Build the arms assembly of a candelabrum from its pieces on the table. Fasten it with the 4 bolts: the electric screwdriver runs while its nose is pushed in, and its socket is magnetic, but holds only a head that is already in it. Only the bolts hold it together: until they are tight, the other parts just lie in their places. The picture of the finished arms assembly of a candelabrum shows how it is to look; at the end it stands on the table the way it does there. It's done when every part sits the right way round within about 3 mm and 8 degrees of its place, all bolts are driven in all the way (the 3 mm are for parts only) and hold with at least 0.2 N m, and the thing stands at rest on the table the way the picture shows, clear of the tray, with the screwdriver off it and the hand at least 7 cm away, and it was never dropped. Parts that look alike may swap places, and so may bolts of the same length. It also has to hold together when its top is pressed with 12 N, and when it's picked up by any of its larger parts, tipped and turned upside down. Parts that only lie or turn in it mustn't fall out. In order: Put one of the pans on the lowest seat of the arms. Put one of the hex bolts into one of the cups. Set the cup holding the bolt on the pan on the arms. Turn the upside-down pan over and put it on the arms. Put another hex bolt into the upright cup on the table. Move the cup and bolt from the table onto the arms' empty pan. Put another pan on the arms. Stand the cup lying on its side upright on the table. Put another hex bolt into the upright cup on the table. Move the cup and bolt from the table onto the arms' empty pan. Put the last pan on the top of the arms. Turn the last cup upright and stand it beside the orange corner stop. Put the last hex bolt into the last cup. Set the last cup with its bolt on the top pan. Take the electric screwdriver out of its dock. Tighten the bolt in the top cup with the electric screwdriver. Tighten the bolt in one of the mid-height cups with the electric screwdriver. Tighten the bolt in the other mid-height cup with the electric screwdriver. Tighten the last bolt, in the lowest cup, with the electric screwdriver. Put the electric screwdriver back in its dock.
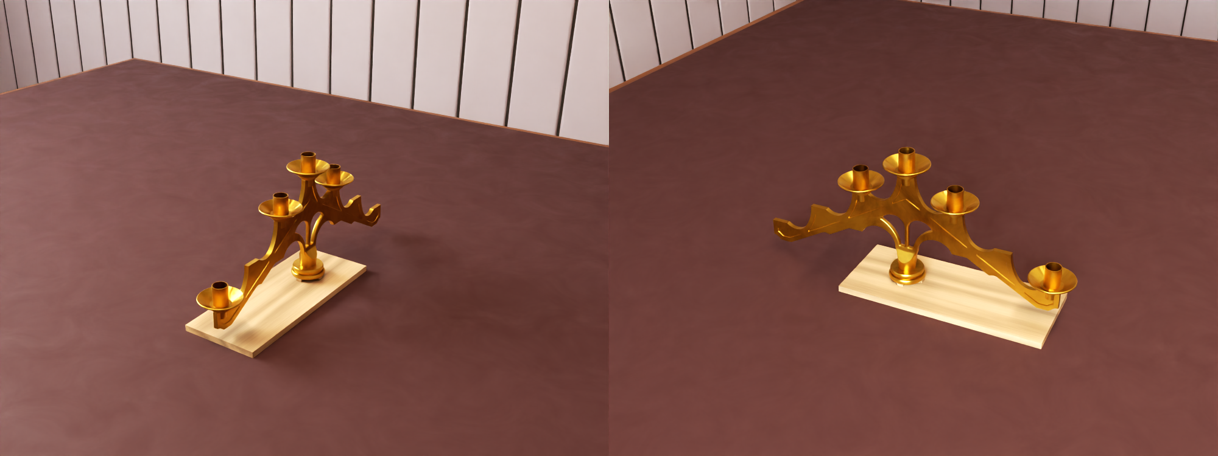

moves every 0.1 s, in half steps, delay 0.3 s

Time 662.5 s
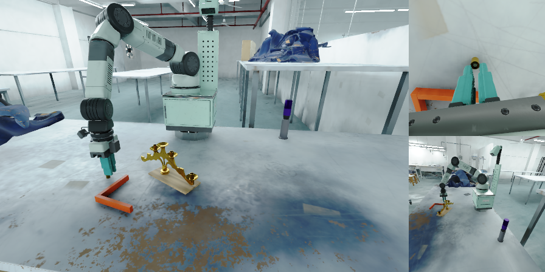C521 R417593403500600500512500599012e423468449

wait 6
R500498500500500500514
R497492501
R496488500
R494500499
R494514499
R497518501
R500512500
R500508500
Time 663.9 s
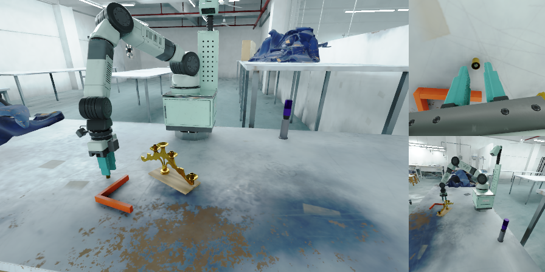C521 R416593402500600500512500599026e422468450

R500506500
R500504500
R500502500499500502497
R500500500
hold
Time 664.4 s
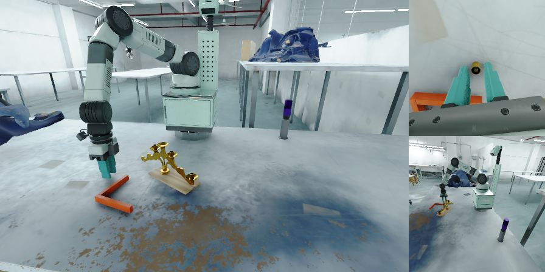C521 R416596402500600500512500599026e422470449

R500500500500500500497
R500500500
R500500500500500500497
hold
R500500500500500500497
